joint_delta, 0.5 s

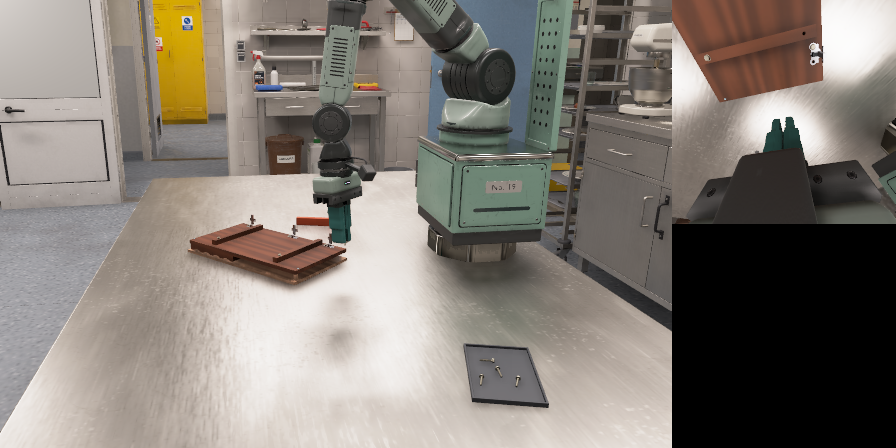R joints -21 44 -1 129 35 12 34, 320 111 80, -7 8 -99, -74 -67 0, 6. Camera 513 1210 443, -16 -94 -29, -99 16 0

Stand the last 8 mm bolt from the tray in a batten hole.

R733567511369439710343498
